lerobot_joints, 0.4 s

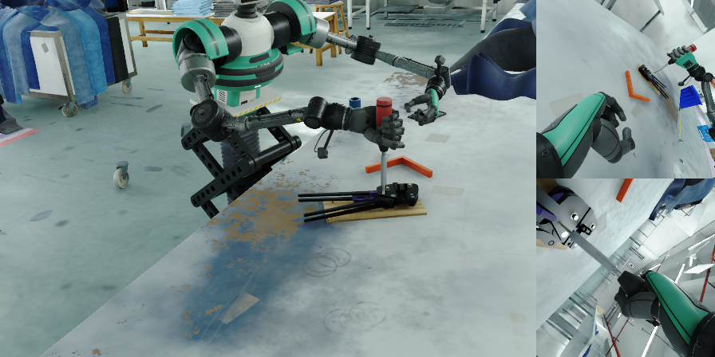R joints 66 31 -37 69 74 -27 -120, 811 -203 199, 99 -13 -10, 12 98 -17, 0, tips 37 65 102, 19 34 73, 6 32 73, -9 28 70, -21 27 69. L joints 58 53 -51 67 136 -71 6, 553 216 82, -46 -86 -22, -87 37 33, 5, tips 18 -33 106, 18 -62 108, 7 -43 74, -10 -40 66, -21 -39 59. Torso joints 177. Base. Camera 1503 -1265 720, -67 61 -43, 70 71 -9
{"right_j1.pos": 65.6, "right_j2.pos": 30.6, "right_j3.pos": -36.9, "right_j4.pos": 68.6, "right_j5.pos": 74.3, "right_j6.pos": -26.7, "right_j7.pos": -120.1, "right_grip.pos": 0, "right_thumb_x.pos": 36.8, "right_thumb_y.pos": 65.1, "right_thumb_z.pos": 102.1, "right_index_x.pos": 19.4, "right_index_y.pos": 33.9, "right_index_z.pos": 73.4, "right_middle_x.pos": 5.6, "right_middle_y.pos": 32.4, "right_middle_z.pos": 73.0, "right_ring_x.pos": -8.6, "right_ring_y.pos": 28.0, "right_ring_z.pos": 69.8, "right_little_x.pos": -20.9, "right_little_y.pos": 27.4, "right_little_z.pos": 68.6, "left_j1.pos": 58.0, "left_j2.pos": 52.7, "left_j3.pos": -50.6, "left_j4.pos": 66.9, "left_j5.pos": 135.6, "left_j6.pos": -71.4, "left_j7.pos": 6.4, "left_grip.pos": 5, "left_thumb_x.pos": 17.9, "left_thumb_y.pos": -32.7, "left_thumb_z.pos": 106.1, "left_index_x.pos": 17.9, "left_index_y.pos": -61.6, "left_index_z.pos": 108.0, "left_middle_x.pos": 6.7, "left_middle_y.pos": -43.1, "left_middle_z.pos": 73.8, "left_ring_x.pos": -9.7, "left_ring_y.pos": -40.0, "left_ring_z.pos": 66.2, "left_little_x.pos": -20.9, "left_little_y.pos": -38.6, "left_little_z.pos": 59.3, "t1.pos": 176.8, "forward.pos": 0.0, "left.pos": 0.0, "turn_left.pos": 0.0}

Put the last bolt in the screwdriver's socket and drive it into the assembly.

{"right_j1.pos": 64.9, "right_j2.pos": 30.3, "right_j3.pos": -37.0, "right_j4.pos": 68.2, "right_j5.pos": 74.7, "right_j6.pos": -26.1, "right_j7.pos": -120.8, "right_grip.pos": 0, "right_thumb_x.pos": 33.8, "right_thumb_y.pos": 70.9, "right_thumb_z.pos": 98.2, "right_index_x.pos": 22.4, "right_index_y.pos": 44.9, "right_index_z.pos": 53.4, "right_middle_x.pos": 5.6, "right_middle_y.pos": 42.4, "right_middle_z.pos": 56.1, "right_ring_x.pos": -9.9, "right_ring_y.pos": 40.0, "right_ring_z.pos": 50.8, "right_little_x.pos": -22.0, "right_little_y.pos": 41.3, "right_little_z.pos": 47.7, "left_j1.pos": 57.9, "left_j2.pos": 52.7, "left_j3.pos": -50.6, "left_j4.pos": 66.9, "left_j5.pos": 135.7, "left_j6.pos": -71.3, "left_j7.pos": 6.3, "left_grip.pos": 4, "left_thumb_x.pos": 17.9, "left_thumb_y.pos": -32.7, "left_thumb_z.pos": 106.1, "left_index_x.pos": 17.9, "left_index_y.pos": -61.1, "left_index_z.pos": 107.9, "left_middle_x.pos": 6.6, "left_middle_y.pos": -43.6, "left_middle_z.pos": 73.1, "left_ring_x.pos": -9.7, "left_ring_y.pos": -40.6, "left_ring_z.pos": 65.5, "left_little_x.pos": -21.3, "left_little_y.pos": -39.1, "left_little_z.pos": 58.9, "t1.pos": 177.0, "forward.pos": 0.1, "left.pos": -0.1, "turn_left.pos": 0.0}
